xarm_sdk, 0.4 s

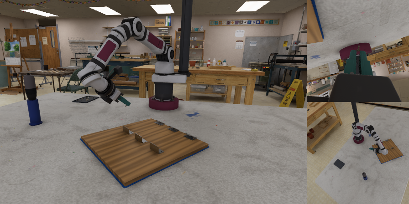R 281 -119 87, -81 20 -55, -43 -84 33, 6. Camera 1015 151 295, -95 -20 -26, -21 98 2
arm.set_servo_cartesian([280.7, -119.4, 86.5, 148.8, 50.3, -52.1])
arm.set_gripper_position(59)

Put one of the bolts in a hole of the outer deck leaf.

arm.set_servo_cartesian([293.5, -55.8, 75.3, 156.1, 62.3, -18.8])
arm.set_gripper_position(71)
